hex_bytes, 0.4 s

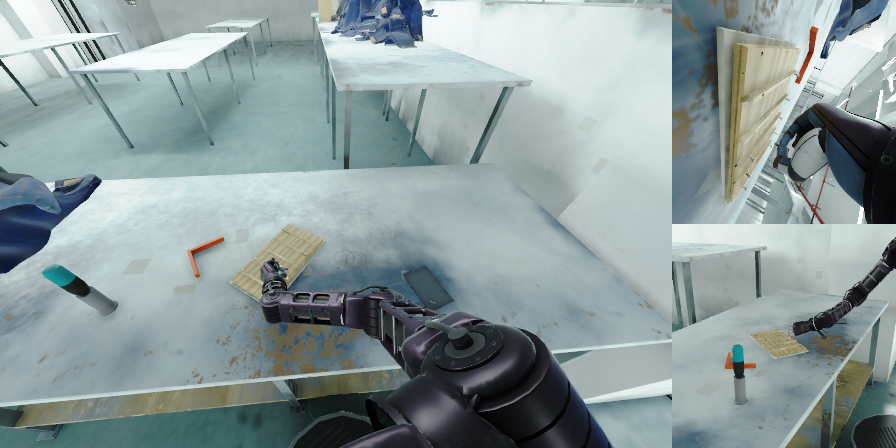R -176 629 438, 36 43 83, -93 6 37, 0, tips 14 33 90, 16 44 92, 5 36 60, -9 34 54, -18 33 49. Base. Head -34 44. Camera 693, 0 70 71, 100 0 0

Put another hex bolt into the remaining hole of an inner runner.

85D7FF8287EE7E082BFFF800800800800800800800800800800800800800800800800800800800800
